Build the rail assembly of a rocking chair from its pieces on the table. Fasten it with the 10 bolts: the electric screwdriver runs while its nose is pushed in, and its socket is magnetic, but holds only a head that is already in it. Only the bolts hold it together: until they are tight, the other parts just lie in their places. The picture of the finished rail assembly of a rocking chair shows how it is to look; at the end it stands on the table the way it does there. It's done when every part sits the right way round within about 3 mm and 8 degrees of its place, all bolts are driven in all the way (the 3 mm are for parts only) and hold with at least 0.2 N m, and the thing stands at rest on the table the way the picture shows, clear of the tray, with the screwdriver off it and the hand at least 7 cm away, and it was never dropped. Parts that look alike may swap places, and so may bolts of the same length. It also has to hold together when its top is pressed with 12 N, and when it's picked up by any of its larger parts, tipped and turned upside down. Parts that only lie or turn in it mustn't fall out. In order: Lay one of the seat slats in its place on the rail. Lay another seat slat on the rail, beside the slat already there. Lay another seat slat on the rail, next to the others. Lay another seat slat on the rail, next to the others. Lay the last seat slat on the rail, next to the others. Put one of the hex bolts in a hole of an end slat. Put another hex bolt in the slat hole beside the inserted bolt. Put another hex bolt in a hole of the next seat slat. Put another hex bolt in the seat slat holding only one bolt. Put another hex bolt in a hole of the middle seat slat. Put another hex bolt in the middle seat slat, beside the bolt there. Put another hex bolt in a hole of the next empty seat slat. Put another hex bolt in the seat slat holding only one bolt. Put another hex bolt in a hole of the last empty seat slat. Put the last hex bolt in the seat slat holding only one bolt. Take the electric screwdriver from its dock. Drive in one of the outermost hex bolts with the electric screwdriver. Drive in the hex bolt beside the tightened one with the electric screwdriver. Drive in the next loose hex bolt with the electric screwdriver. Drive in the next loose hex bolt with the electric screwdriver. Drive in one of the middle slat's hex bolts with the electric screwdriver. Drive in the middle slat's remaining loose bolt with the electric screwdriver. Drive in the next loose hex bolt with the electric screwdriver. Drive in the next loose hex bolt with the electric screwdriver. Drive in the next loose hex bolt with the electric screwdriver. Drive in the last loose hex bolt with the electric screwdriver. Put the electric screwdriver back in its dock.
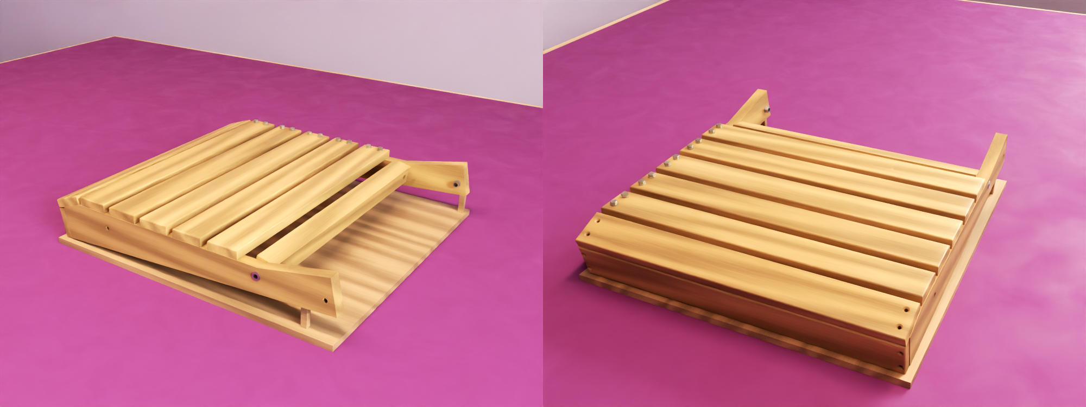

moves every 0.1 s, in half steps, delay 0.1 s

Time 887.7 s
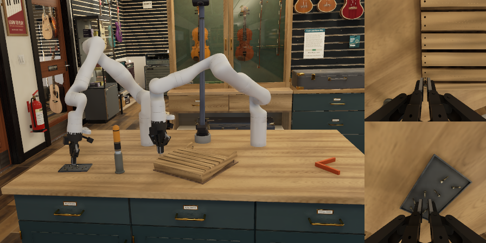C514 R353650655487599492550500414010e381507707 L466634644500600500579500438006e542535653

R500512500 L500506500
R498506501
R500504500 L500504500
R500504500
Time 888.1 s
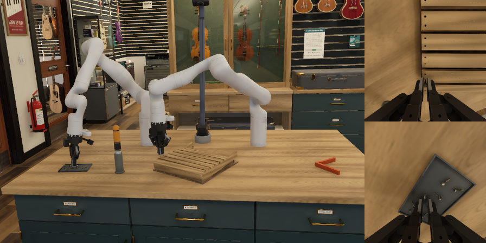C514 R353652655487599492550500414010e380508706 L466635644501600499578499438006e541535654

R501506502 L502504504
R500506500
R500504500 L498500501
R499504498500500500490 L497500497
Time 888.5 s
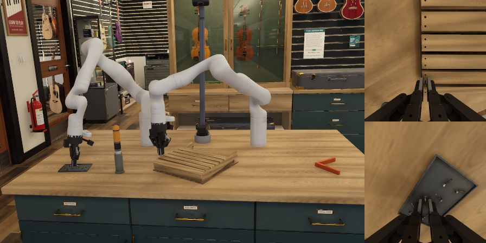C514 R353653655487599492550500413010e380509705 L466636644501600499578499438006e541535654

hold
L501502497
L504504498
R501498502
